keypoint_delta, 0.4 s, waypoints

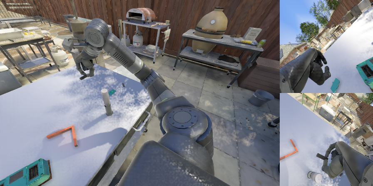R -240 294 427, 0 99 -11, -85 6 52, 1, tips 18 34 106, 21 56 108, 7 45 62, -10 43 56, -22 42 51. L -551 413 -44, -40 88 25, 61 46 -64, 0, tips 18 -36 107, 18 -58 108, 6 -43 74, -10 -40 66, -21 -39 59. Base. Head -57 41. Camera 601, 4 68 74, 100 -5 0

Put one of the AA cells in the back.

R423499419500501516504499501t501509496i500491494m500500500r500500500l500500500 L499500500498498503503503497t500500500i500500500m500500500r500500501l500500501 B500500500 E501500
